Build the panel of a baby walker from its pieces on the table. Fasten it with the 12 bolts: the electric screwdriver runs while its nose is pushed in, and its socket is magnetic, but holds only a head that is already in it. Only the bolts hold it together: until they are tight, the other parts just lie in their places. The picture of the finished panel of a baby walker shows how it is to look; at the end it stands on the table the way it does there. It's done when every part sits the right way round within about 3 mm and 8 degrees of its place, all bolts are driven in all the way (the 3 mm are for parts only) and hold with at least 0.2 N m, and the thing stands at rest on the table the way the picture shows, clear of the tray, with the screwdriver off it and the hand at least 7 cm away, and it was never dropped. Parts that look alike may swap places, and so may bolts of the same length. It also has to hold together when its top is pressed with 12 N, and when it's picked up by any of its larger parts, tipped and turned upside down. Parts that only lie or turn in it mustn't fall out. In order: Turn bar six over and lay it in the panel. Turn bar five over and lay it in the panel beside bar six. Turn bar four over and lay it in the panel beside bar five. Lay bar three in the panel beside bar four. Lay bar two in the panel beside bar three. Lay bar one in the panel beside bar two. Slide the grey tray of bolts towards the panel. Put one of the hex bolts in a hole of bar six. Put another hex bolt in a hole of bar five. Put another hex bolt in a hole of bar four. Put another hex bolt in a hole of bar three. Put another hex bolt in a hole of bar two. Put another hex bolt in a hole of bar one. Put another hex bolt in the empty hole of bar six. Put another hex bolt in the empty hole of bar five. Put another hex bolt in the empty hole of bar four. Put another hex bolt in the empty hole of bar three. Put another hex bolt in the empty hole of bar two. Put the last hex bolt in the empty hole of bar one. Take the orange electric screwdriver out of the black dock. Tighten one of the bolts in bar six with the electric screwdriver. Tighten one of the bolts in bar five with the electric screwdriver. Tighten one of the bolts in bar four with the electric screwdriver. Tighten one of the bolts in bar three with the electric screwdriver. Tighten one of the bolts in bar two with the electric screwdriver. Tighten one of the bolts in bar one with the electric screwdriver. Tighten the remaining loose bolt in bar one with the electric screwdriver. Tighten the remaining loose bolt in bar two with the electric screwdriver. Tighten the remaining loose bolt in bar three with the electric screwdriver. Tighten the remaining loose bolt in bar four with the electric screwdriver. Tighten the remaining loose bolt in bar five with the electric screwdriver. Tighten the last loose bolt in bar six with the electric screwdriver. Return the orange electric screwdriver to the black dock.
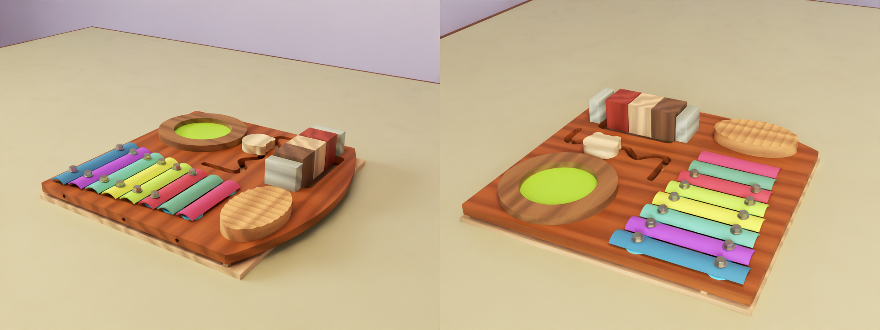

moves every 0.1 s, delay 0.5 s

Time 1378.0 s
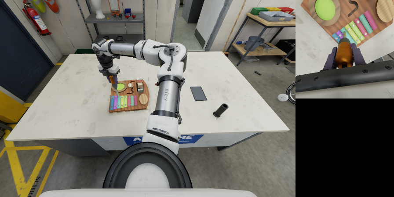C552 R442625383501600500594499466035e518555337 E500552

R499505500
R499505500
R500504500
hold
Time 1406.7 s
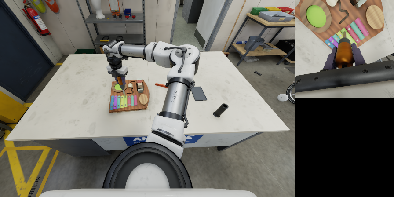C552 R454627383501600500594499466035e528555334 E500552

hold
R499504500
hold
hold
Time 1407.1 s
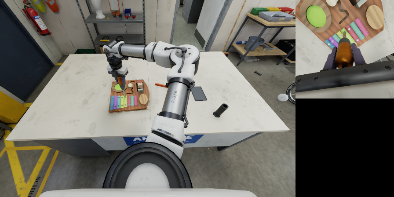C552 R454627383501600500594499466035e528555334 E500552

R500504500
hold
R500504500
R499504500
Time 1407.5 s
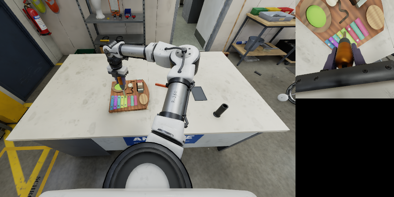C552 R454627383501600500594499466035e528555334 E500552

hold
hold
hold
hold
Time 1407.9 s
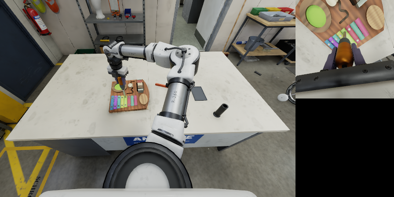C552 R454628383501600500594499467035e528555334 E500552

hold
hold
hold
hold
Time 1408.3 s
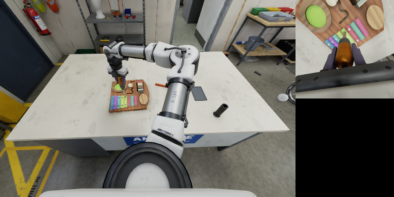C552 R454628384501600500594499466035e528555334 E500552

hold
hold
hold
hold
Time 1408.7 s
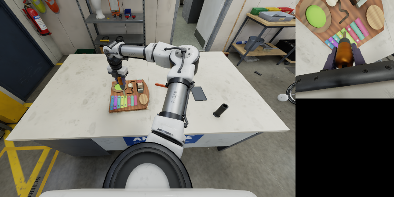C552 R454628384501600500594499466035e528555334 E500552

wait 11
R499503500
R499497500
R500490500
R506488500
R513487501
R516494501
R514500501
R508502501
R503500500
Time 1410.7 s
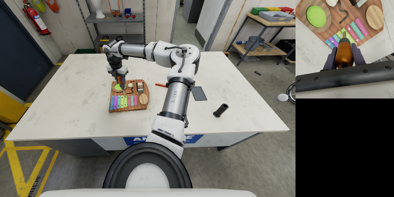C552 R454625383501600500594499466035e529554333 E500552

hold
hold
hold
hold
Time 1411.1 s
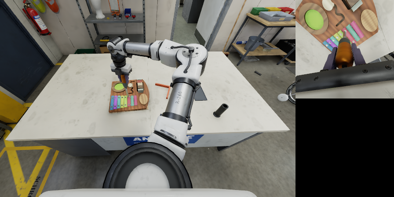C552 R460624384501600500594499466035e533553331 E500552

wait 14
R501499501
hold
R501500500
R500501499
hold
R500500499
hold
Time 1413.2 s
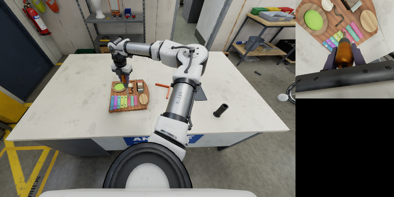C552 R460624384501600500594499466035e533553331 E500552

R500500499
R500501499
R500502499
R500503500
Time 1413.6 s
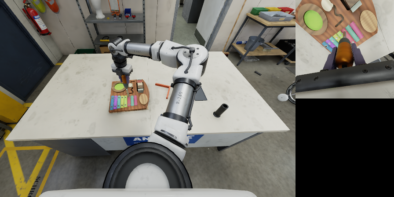C552 R460625384501600500594499466035e533553331 E500552

R500504500
R500504500
R499504500
R499503500
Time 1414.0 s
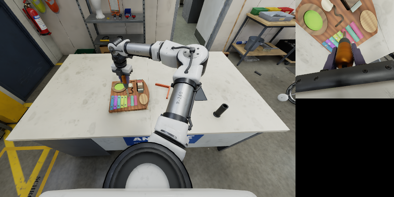C552 R460625384501600501594499466035e533553331 E500552

hold
R500504499
hold
hold
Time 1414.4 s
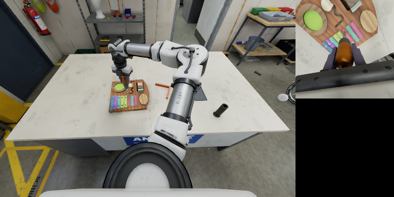C552 R460626384501600500594499466035e533554331 E500552

R500503500
hold
hold
R500503501
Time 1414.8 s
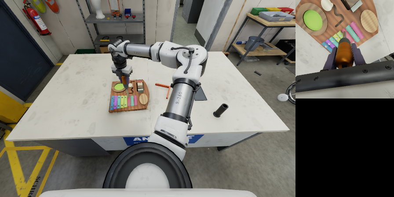C552 R460626384501600501594499466035e533554332 E500552

hold
R501504500
hold
R500504500
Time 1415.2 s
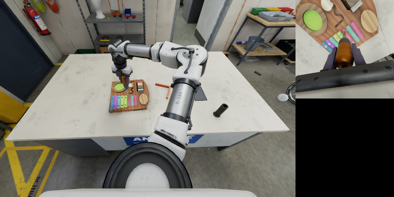C552 R460626384501600501594499466035e533554332 E500552

hold
hold
R500504500
hold
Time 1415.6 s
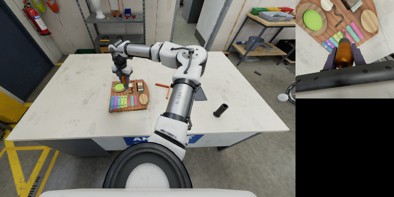C552 R460626384501600500594500466035e533554332 E500552

hold
R500504500
hold
R500504500
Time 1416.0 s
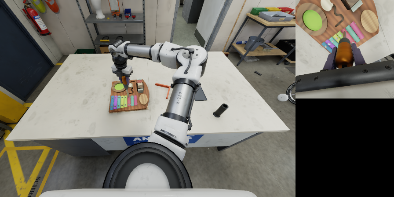C552 R460627384501600500594499466035e533554332 E500552

hold
hold
R500503501
hold
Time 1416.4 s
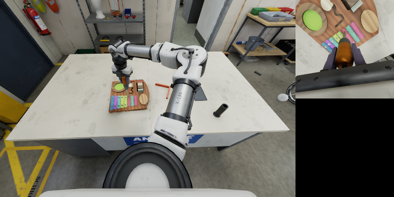C552 R460627384501600500594499466035e533555332 E500552

R500504501
hold
hold
hold
